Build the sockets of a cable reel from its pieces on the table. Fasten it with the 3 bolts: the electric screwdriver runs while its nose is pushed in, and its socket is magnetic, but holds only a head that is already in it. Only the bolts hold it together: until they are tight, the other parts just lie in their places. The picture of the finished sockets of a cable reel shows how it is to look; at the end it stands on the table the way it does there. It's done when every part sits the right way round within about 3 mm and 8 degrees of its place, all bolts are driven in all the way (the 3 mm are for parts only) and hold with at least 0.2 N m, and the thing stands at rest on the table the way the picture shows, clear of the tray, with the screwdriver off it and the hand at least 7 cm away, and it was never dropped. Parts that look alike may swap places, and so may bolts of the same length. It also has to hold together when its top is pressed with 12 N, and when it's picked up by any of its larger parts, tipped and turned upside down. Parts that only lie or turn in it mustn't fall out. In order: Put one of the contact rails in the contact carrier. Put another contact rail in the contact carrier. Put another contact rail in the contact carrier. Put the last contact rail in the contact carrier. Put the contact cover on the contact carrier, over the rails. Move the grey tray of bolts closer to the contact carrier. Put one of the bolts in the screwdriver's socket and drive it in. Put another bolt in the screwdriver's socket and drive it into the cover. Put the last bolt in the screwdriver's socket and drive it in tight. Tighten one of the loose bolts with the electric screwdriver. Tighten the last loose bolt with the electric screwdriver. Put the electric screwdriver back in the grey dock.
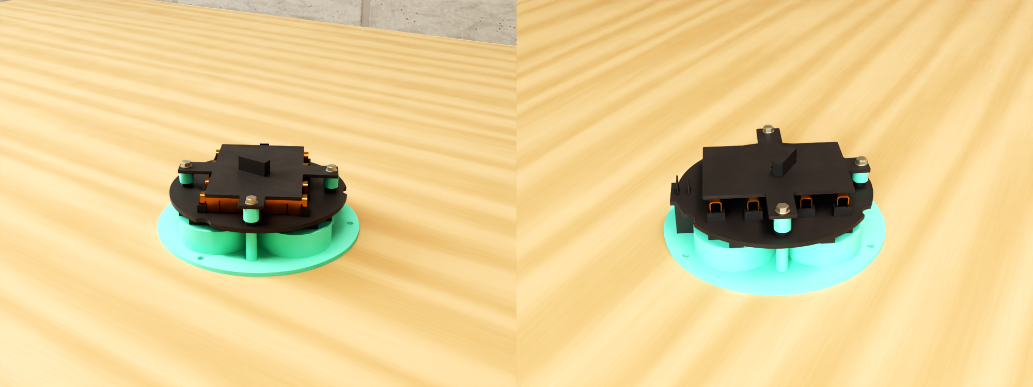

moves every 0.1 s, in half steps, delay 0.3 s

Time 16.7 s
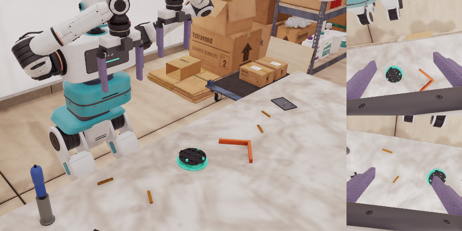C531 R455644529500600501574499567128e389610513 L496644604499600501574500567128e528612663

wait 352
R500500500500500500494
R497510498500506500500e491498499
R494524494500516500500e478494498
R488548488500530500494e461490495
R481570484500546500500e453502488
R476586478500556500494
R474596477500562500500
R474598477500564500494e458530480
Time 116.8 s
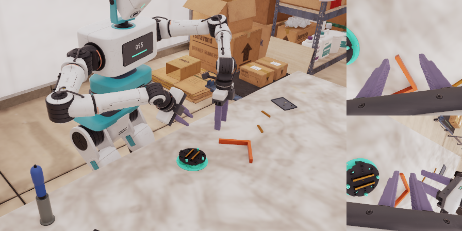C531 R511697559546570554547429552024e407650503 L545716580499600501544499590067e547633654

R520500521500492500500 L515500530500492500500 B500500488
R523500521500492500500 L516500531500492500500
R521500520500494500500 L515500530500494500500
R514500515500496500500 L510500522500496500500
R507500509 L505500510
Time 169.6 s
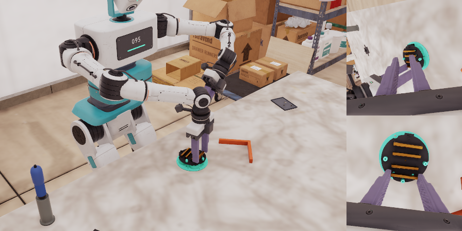C531 R523725540505600508555490583059e448641522 L520697570453571447547570553024e556646682

R498502499
hold
R501504498499500502500
R502502497496500502500
R502502497495500501500
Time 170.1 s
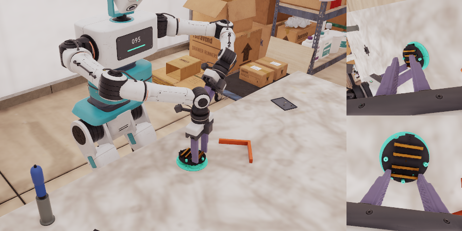C531 R523725540505600508555490583059e447641521 L520697570453571447547570553024e556646682

R501502498495500501500
R500502500496500502500
R500502500496498502500
R499502502496498502500
R500502500496500502500
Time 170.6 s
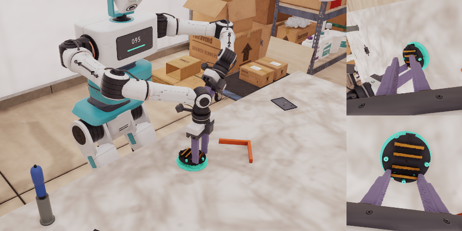C531 R523726540504600505555494583059e449641523 L520696570453571447547570553024e556646682

R500502500
R502502501497500501500
R502502501
hold
hold
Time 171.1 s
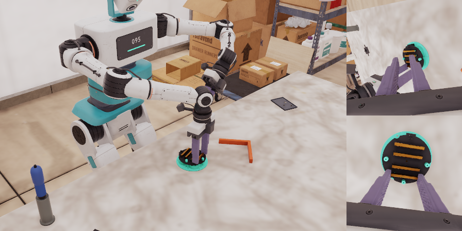C531 R523727540501600502554498584059e451641524 L520697570453571447547570553024e556646682

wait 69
R500500500500500500514
R500500500500500500507
hold
hold
hold
hold
hold
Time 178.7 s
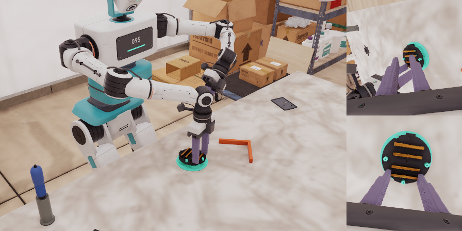C531 R523727540501600501554498584059e451641525 L520697570453571447547570553024e556646682

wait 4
R500496500
R500486500
R498472499500502500500
R497460498499504502500
R489458487499514502500
R476464469502528501494
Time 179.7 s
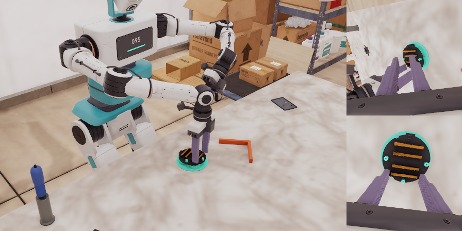C531 R523725540501600501555498584066e451640524 L520697570453571447547570553024e556646682

R461478453503546499500
R447490440500562500500
R439498431499570502494
R437500427502574501494
R436502424502574501494
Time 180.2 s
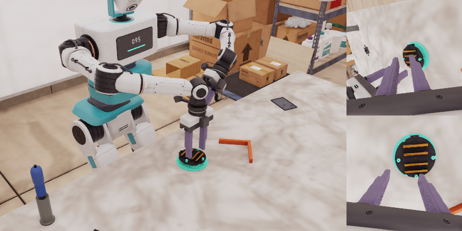C531 R516716532501600501576498565060e444635520 L520697570453571447547570553024e556646682

R438502425500574500496e438490475
R439500426500576500500
R438498425502576501500
R435500426501574503500
R432502427499574502500
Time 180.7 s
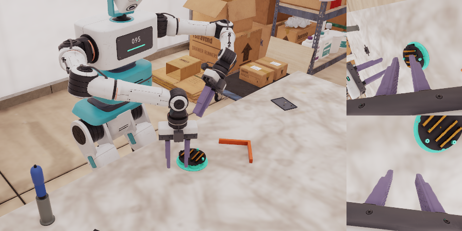C531 R501716513502600500600498507050e426633511 L520696570453571447547570553024e556645682

R431502428499574502500
R433502429500574500500
R436502429500576500500
R437502427500576500500e461498500
R435502426499574502500 Le500502500
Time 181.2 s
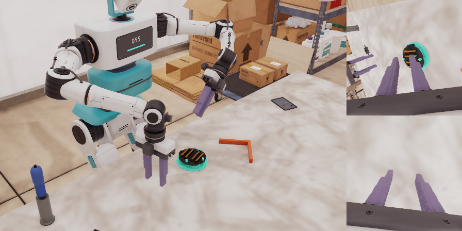C531 R481716491501600500575499433050e409633507 L520697570453571447547570553024e556645682

R434496423499574502500e468502499
R433496425500574500500
R430504426500574500500
R437502427500574500500
R436502429499574502500
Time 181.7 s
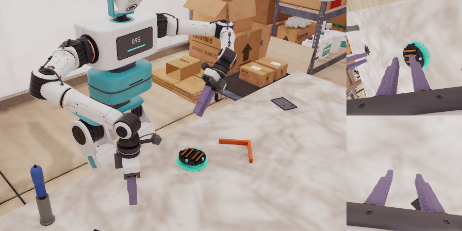C531 R464716472500600499518499402050e398633506 L520696570454571447547570553024e556646682

R439502431499574502500
R441504434499572502500
R451512445499566502500
R464522460497558501500
R478526475497544501500
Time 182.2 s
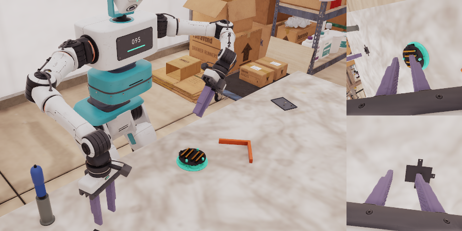C531 R444717450500600500443500418050e395636506 L520696570453571447547570553024e556646682

R490524489499528502500
R498516499500514500500
hold
R500500500498500499500
hold
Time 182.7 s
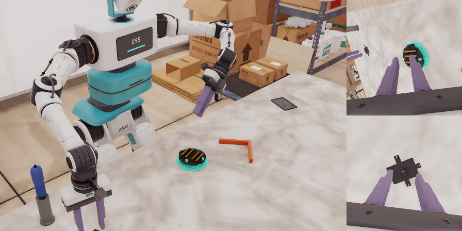C531 R437722443499600500414499449050e398640506 L520697570453571447547570553024e556646682

hold
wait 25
R500504500500500500494
R497512501
R497520501500498500500
R496532502500496500500
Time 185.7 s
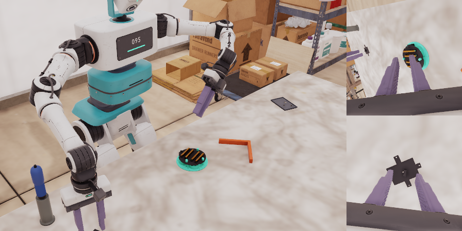C531 R437723443500600500413500450050e397640506 L520697570453571447547570553024e556646682

R496538502500496500494e507510500
R496534502
R497526501499498502494
R500518500
R500510500500500500494
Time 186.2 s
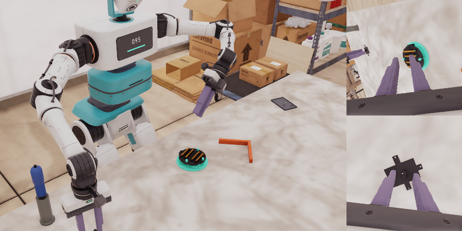C531 R436728443499600500414500448038e398642506 L520696570453571447547570553024e556646682

hold
R500500500500500500493
hold
R500498500500500500494
hold
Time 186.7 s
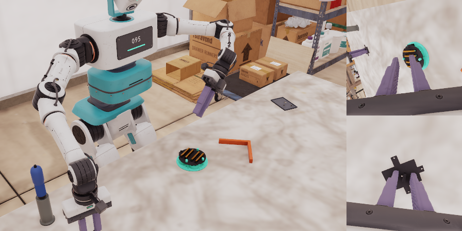C531 R436734444499600500415499448027e399644506 L520697570453571447547570553024e556645682

R500500500500500500495
hold
R500500500500500500497
R500500500
hold
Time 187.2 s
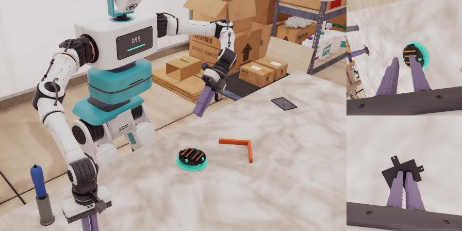C531 R436734444499600500415499448007e399644506 L520697570453571447547570553024e556645682

hold
hold
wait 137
R500494500 L503504511509500493500
R500484500 L503506525518500485500
R504468505500496500500 L507508546533500473500
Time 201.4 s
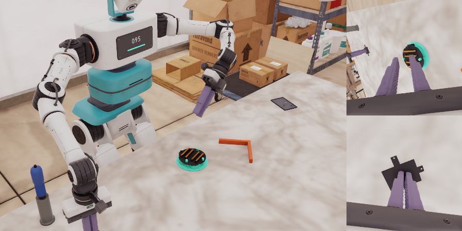C531 R436734444499600500415499448005e399644506 L520697570453571447547570553024e556645682

R511454513500492500500 L514512569547500461500
R522446529500484500500 L520512580554500453500
R538448546500476500500 L520510580557500452500e492432435
R549458562500472500500e480472502 L517506564546500462500
R555472572503468499500 L513502545533500473500
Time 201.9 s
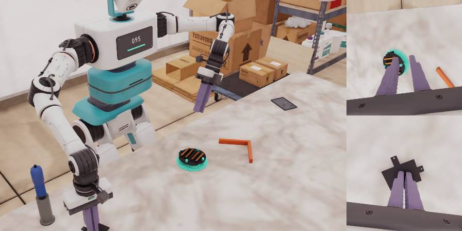C531 R437725446499600499417499444005e396640506 L522699582474592471560540569024e556636678

R560482578503468499500 L508500526518500485500
R563488578502468501500 L501500510
R565492579502466501500
R567492580501466498500
R565490579501468498500
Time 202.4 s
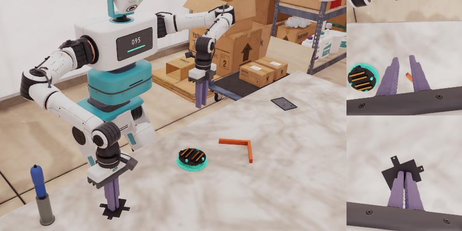C531 R452717464499600499437499422005e391634507 L525700595499600500565500576024e554625665

R563490578500468500500e535486500
R563492578502468501500
R565492579503466499500
R565492579501466498500
R565492579500468500500
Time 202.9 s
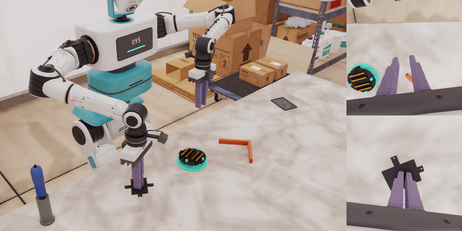C531 R470714486499600498465498407005e398631506 L525701595499600501565500576024e554625665

R567490580500468500500
R566490581500468500500e564488513
R564490580501468498500
R563490578501466498500
R561494576500466500500
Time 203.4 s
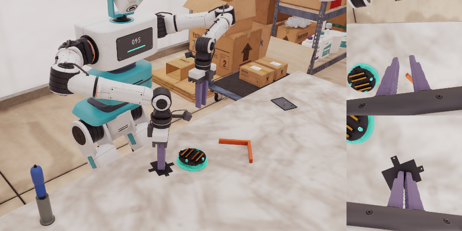C531 R487712505499600498493498400005e413629508 L525700595499600501565500576024e554625665

R562496575500468500500
R561496576500468500500
R560496575501468498500e567496536
R552502564501474498500
R539512547501482498500
